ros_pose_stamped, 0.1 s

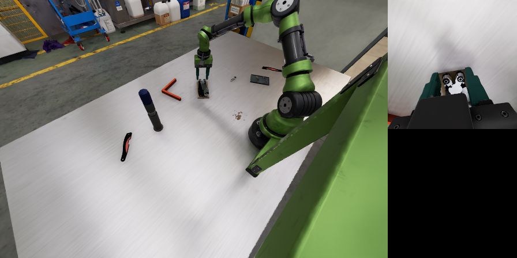R 486 -71 37, -1 1 -100, -68 -74 0, 47. Camera 29 451 532, 38 -38 -84, -70 -71 0
pose: {position: {x: 0.4864, y: -0.0712, z: 0.0373}, orientation: {x: -0.932, y: 0.363, z: 0.005, w: 0.004}}
gripper: {position: 0.0467}

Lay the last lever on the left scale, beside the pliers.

pose: {position: {x: 0.4871, y: -0.0719, z: 0.0523}, orientation: {x: -0.932, y: 0.363, z: 0.005, w: 0.004}}
